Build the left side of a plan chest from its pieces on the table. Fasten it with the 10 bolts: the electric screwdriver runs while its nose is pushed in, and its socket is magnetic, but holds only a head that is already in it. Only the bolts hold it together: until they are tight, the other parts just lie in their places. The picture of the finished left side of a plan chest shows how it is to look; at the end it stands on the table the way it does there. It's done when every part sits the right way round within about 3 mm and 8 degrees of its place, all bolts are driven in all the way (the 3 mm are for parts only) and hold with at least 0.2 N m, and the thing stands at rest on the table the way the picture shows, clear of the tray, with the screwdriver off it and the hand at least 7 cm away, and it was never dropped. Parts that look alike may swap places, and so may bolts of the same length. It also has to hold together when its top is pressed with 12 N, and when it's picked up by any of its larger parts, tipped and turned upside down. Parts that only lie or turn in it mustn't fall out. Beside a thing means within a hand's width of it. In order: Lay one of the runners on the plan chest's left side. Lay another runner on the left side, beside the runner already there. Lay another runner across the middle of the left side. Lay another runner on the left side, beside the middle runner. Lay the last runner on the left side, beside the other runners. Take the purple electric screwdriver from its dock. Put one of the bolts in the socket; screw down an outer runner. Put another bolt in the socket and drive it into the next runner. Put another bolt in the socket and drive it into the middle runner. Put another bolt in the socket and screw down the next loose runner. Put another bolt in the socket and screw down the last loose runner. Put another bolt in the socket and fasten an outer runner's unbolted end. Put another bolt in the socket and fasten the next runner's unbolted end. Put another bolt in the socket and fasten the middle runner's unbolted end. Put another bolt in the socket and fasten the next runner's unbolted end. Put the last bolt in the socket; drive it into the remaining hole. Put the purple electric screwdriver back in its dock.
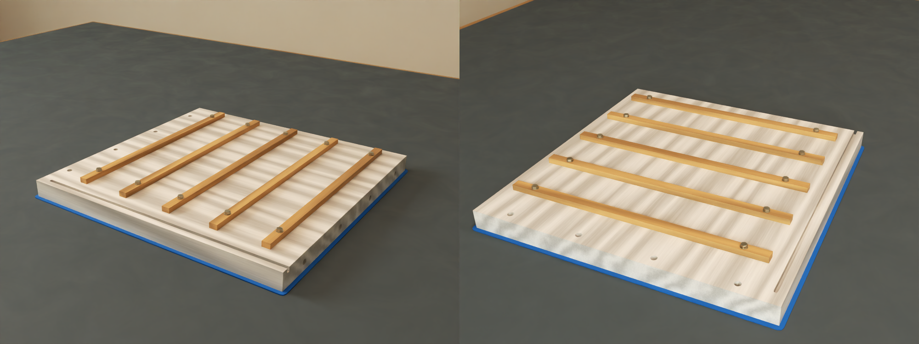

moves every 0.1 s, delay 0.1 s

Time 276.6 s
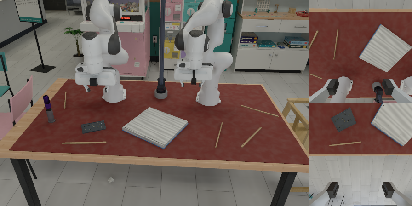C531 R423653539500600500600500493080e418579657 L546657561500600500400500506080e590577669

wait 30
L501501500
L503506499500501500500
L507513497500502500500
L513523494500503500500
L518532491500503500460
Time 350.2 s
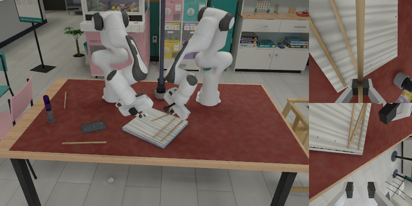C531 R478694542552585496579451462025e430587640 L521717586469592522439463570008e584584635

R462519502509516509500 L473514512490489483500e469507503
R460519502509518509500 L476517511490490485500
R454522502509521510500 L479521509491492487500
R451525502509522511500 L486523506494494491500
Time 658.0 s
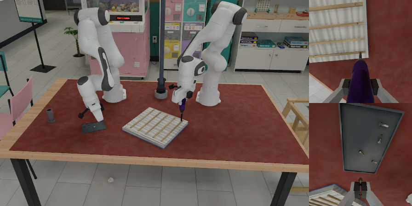C531 R408728586522597509461501592001e401584648 L539700589497600504564499577035e608578653

R521496498514530493500
R522496498515529493500 L501505501
R522496498516529493500
R521496500518529494500
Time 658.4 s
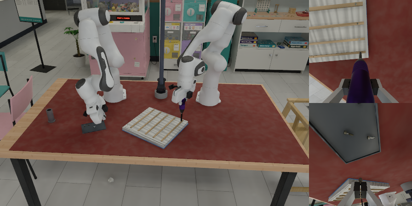C531 R417726585537592515505482598001e401585646 L539700589497600504564499577035e608578653

R521496501519528494500
R522496501520527494500
R522495501521526495500 L500504500
R521494501522525496500
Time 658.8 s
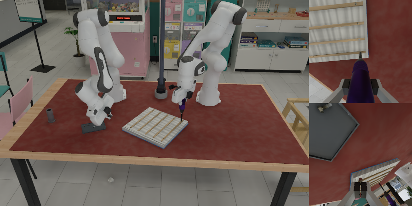C531 R427724586553583520542454578001e400586644 L539700589497600503564499577035e608578653

R521495501523524496500
R521496502524523496500 L501504501
R521496503525523496500
R522496504526522497500
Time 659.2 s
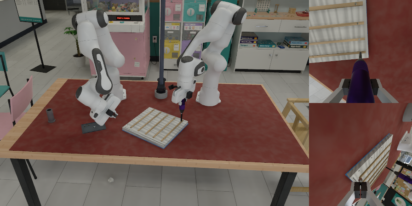C531 R436722586566571525561430538001e399588641 L539700589497600504564499577035e607578653

R521495505527520498500
R520495506528519498500
R520495505529518498500 L500504500
R520496506530517498500 L500505500
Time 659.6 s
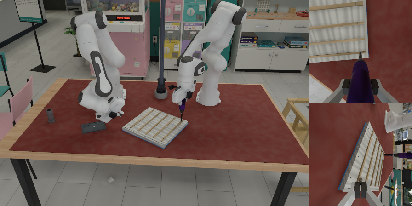C531 R445720588576558529563423487001e398590638 L539700589497600503564499577035e607578653

R521496507530515498500
R520496508531514499500
R519496508532513499500
R519496507532512499500
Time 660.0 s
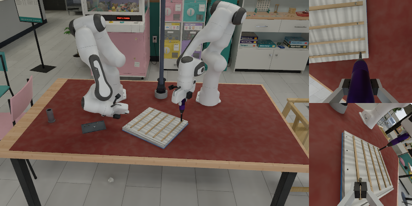C531 R454718591585542533553440440001e396593633 L539701589497600504564499577035e607578653

R519496507532511500500
R518495507531509500500
R516495507528506500500 L501505501
R513496506522504499500
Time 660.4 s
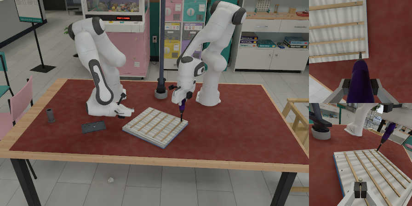C531 R462716594590525534540477411001e395597629 L539701589497600504564499577035e607578653

R510498504515503499500
R505499502509502500500
R502500501
L501505501
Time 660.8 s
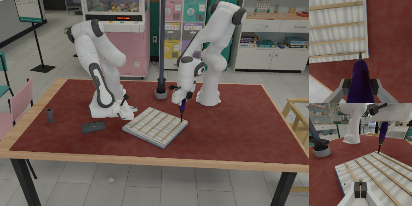C531 R467715596592516535536500407001e395600626 L539701589497600503564499577035e607578653

hold
hold
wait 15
L500502500
L500498501
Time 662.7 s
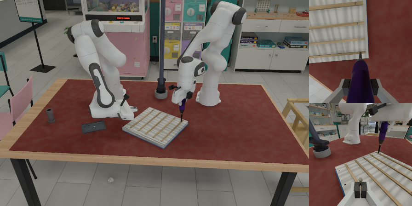C531 R467715596592516535536500407001e395600626 L539701589497600503564499577035e607578653

L500491501e512502501
L499484501
L491477501
L482473501
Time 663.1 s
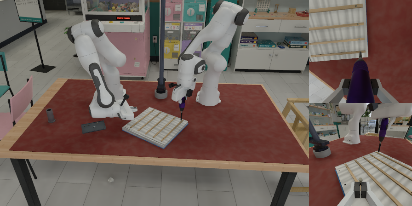C531 R467715596592516535536500407001e395600626 L538696590497600503564500577035e611579654

L471474502
L462476502
L454478504
L449478504
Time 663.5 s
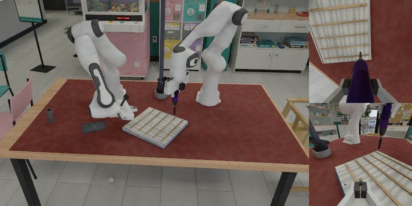C531 R467715596592516535536500407001e395600626 L525686591497600503564499577035e610579654

L449478504
L450479504
L451479504
L450479504
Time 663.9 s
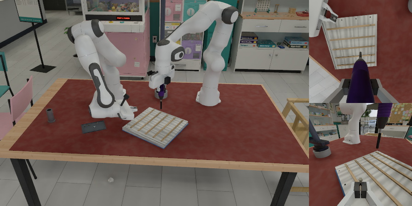C531 R467715596592516535536500407001e395600626 L503677592497600504564499577035e596578653

L450479504
L450481504
L452485504
L455491504
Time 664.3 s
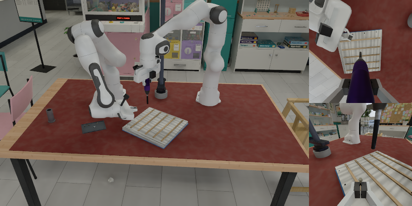C531 R467715596592516535536500407001e395600626 L482669594497600504564499577035e581579654

L464498503
L474505501
L485508500e483506503
L493509500
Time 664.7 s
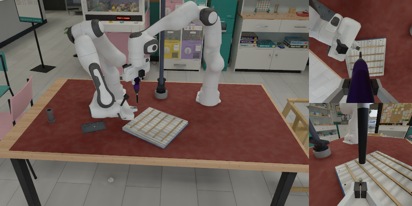C531 R467715596592516535536500407001e395600626 L468669595497600503564499577035e568583654

L498506500
L501504499
hold
hold
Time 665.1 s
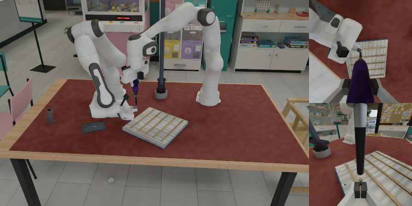C531 R467715596592516535536500407001e395600626 L467672595497600503564499577035e565584655

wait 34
L500500500
L500504500
L500508499
L500508499
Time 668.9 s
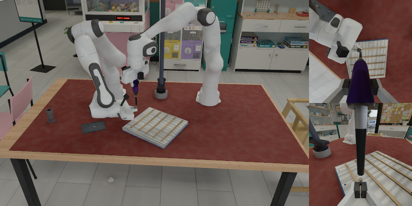C531 R467715596592516535536500407001e395600626 L467672595497600503564500577035e565584655

R500499500 L500505500
L500503501
L500502501
L500502500
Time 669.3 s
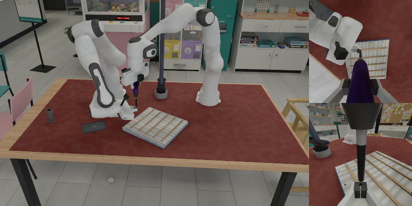C531 R467715596592516535536500407001e395599626 L467675595497600503564500577035e564585655

L500502500
L500502500
hold
hold
hold
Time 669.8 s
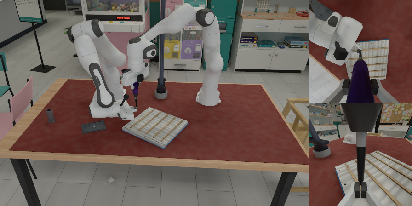C531 R467715596592516535536500407001e395599626 L467676595497600503564499577035e563585655

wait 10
L501501501500493500500
L502500502500486500500
L502500502500482500500
L500500501500482500500
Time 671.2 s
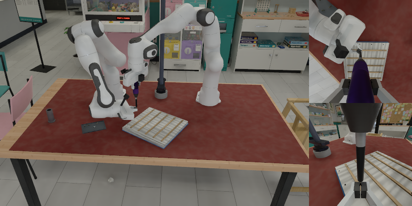C531 R467715596592516535536500407001e395599626 L467676596496600503553500585035e564585655

L499500500500482500500
L499499499500482500500
L500499499500482500500
L501499500500482500500
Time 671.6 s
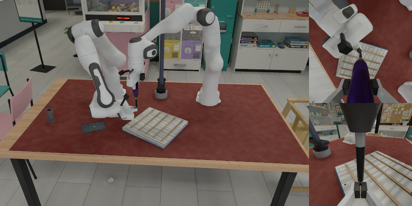C531 R467715596592516535536500407001e395599626 L467676596496600501527500596035e564584656

L500499501500482500500
L500499501500482500500
L500499501500482500500
L500499501500482500500
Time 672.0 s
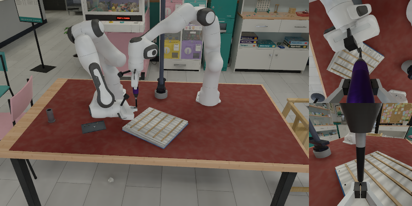C531 R467715596592516535536500407001e395599626 L467676596496600500499500600035e565584656

L499499501500482500500
L499499501500482500500e498500504
L500499501500482500500
L500499501500482501500
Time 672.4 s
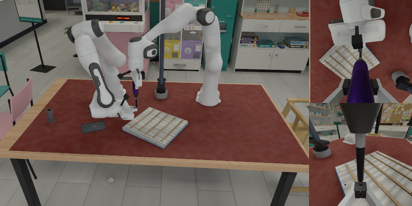C531 R467715596592516535536500407001e395599626 L467676596496600498472500596035e564584657

L500500500501482501500
L499500500501484500500
L499500501501493500500
L500501501500503501500
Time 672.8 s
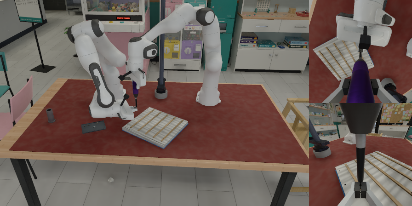C531 R467715596592516535536500407001e395599626 L467676596497600498449500586035e564584657

L500500500500505501500
hold
hold
hold
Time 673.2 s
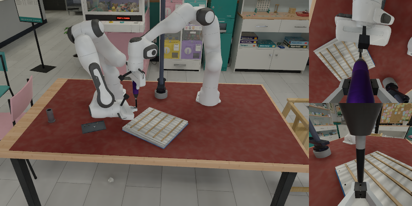C531 R467715596592516535536500407001e395599626 L467676596496600498453500588035e564584657

hold
hold
hold
hold
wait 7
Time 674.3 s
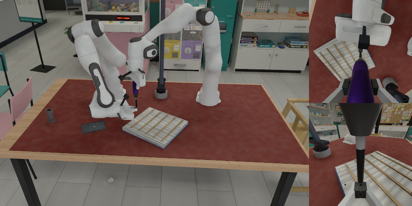C531 R467715596592516535536500407001e395599626 L467676596496600498453500588035e564584657

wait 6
R501501500500500500514
R501501500500500500509
hold
hold
R499500500
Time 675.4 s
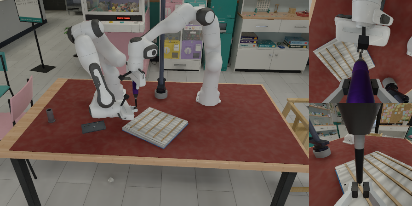C531 R467715596592516535536500407009e395600626 L467676596496600498453500588035e564584657

R496499499
R492499497 L501500500
R485499494499500502500 L504501496
R476500490498500505500 L509502489500499500500
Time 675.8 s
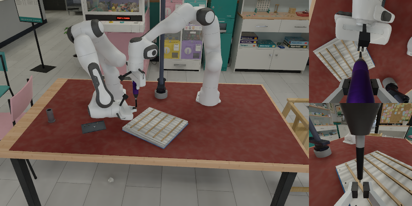C531 R465715595592516535536500407009e394599626 L467677596496600498453500588035e564584657

R467503486496500511500 L516504480
R460507484494500516500 L523506472500499500500
R454509484492500522500 L530508466500498500500
R448511484490500527500 L533509461
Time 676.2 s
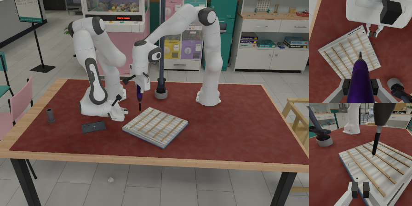C531 R449717589588535533535500406009e395595631 L475679587496600498452500588035e565584655

R445510486489500529500 L535510458500498500500
R444510488489500530500 L536512457500498500500e495503492
R444510492489500530500 L535511458500498500500
R444511495489500530500 L534509460500498500500
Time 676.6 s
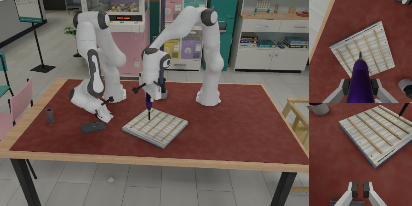C531 R426721584565572525535501406009e402588639 L490684569496600498450499587035e565584651

R444511499489500531500 L533509460499498500500
R445511501489500531500 L531512462499498500500
R446512504489500529500 L526514468
R450513506490500526500 L521514475
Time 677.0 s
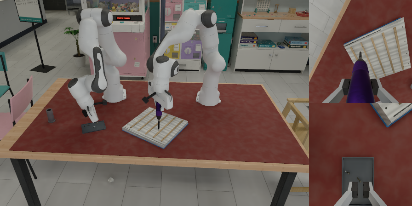C531 R402726584529595511534501406009e406584645 L504689552496600498448499585035e562587646

R461516506492500521500 L513513485500499499500
R473518505494500515500 L508512492
R486520504496499509500 L503508498
R494519502498499505500 L501504499
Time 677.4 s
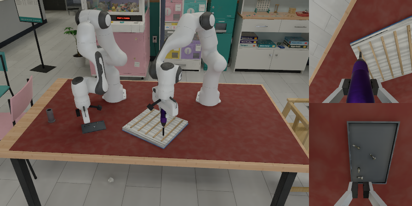C531 R387732586503600501533500406009e404586643 L509695546496600498447500585035e559590642

R499515501
R500510500
R500505500
L500499501
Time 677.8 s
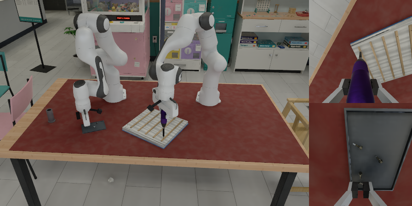C531 R386738586500600500534500406009e402590636 L509696546496600498447500585035e558590642

hold
L500499500
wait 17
R500501500
R501503500 L500500499
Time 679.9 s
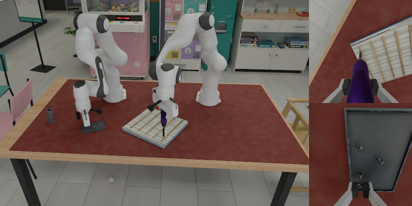C531 R386738586500600500534500406009e402590636 L509696546496600498447500585035e558590642

R501505500 L500501499
R500506500
R500505501 L500501500
R500503500 L500503500
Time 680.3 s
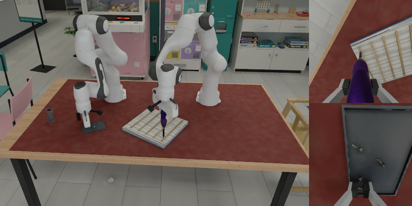C531 R386740586500600500534500406009e402591634 L509696546496600498447500585035e558591642

R500502500 L500503500
hold
hold
hold
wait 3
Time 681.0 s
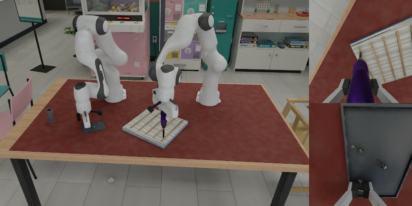C531 R386741586500600500534500406009e401592633 L509697546496600498447500585035e557591642

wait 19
R499501500 L500500500
L500501501
R500500500 L500502501
L500502500
L500501500
